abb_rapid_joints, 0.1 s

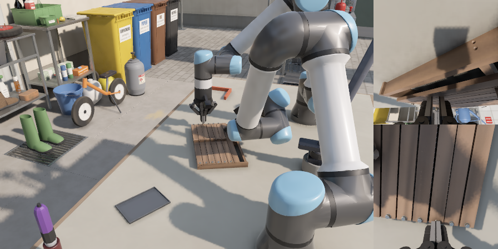R joints 17 15 119 134 90 -106, 490 -149 818, -1 0 -100, 84 54 -1, 0. L joints 59 35 121 194 121 34, 360 -110 811, 71 -20 -68, 26 96 -1, 8. Camera 72 1046 1454, 34 -82 -47, -93 -38 -2
T_ROB_R: MoveAbsJ [16.9,15.2,119.2,134.1,89.9,-105.5], vmax, fine, tool0;
T_ROB_R: g_MoveTo 0.0;
T_ROB_L: MoveAbsJ [59.5,35.2,121.2,194.5,120.7,33.6], vmax, fine, tool0;
T_ROB_L: g_MoveTo 8.1;

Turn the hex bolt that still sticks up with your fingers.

T_ROB_R: MoveAbsJ [16.9,15.5,119.4,134.5,90.1,-105.5], vmax, fine, tool0;
T_ROB_L: MoveAbsJ [59.1,36.4,121.2,194.0,119.7,33.8], vmax, fine, tool0;
T_ROB_L: g_MoveTo 8.5;
